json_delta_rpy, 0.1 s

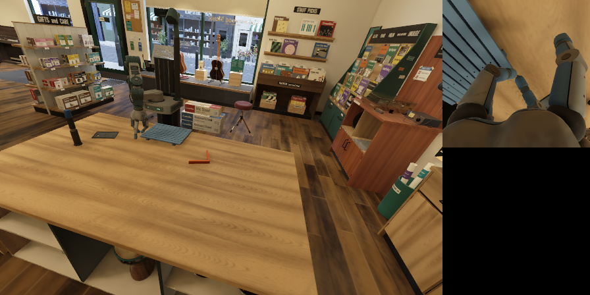R 562 173 71, 3 -4 -100, 30 -95 5, 2, tips 0 -12 156, 98 0 155, 0 10 156, -99 0 155. Base. Camera 1580 959 695, -84 -16 -51, -24 96 10

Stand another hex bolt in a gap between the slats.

{"arm": {"position": {"x": -10.5, "y": 20.3, "z": 0.0}, "rotation": {"roll": 0.4, "pitch": 0.0, "yaw": -1.3}, "grip": 0.00, "index": {"index_x": 1.1, "index_y": 0.0, "index_z": -0.6}, "ring": {"ring_x": -1.3, "ring_y": 0.0, "ring_z": -0.7}}}
